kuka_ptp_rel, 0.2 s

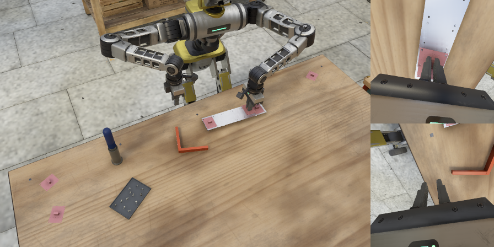R joints 132 75 -124 127 -78 89 -41, 330 -299 882, 0 0 -100, 100 0 0, 22. L joints 99 20 -106 97 -83 76 -15, 426 38 801, 0 0 -100, -100 -1 0, 7. Torso joints 283. Base. Camera 1164 -569 1876, -56 21 -80, 35 94 0

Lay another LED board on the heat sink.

L: PTP_REL {A1 -0.14, A2 -0.10, A3 -0.10, A4 -0.05, A5 -0.13, A6 -0.14, A7 0.06}
L: GRIP(0.2)
